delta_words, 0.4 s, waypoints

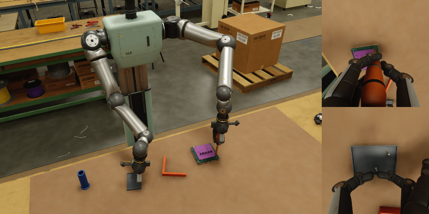R -182 1165 946, -15 99 4, -16 -6 98, 6, tips 0 -13 128, 23 102 129, 0 11 130, -23 103 129. L 269 1035 1082, -3 100 3, 3 3 -100, 24, tips 0 19 145, 23 5 142, 0 -23 147, -23 6 141. Base. Camera 1190, -3 59 81, 100 5 0

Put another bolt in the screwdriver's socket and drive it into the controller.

R right 0 tipaway 0 open 1t500500500i500500500m500500500r500500500 L left 1 down 7 away 1 tipaway 0 close 15t500481492i500503498m500530488r500500500 B500500500
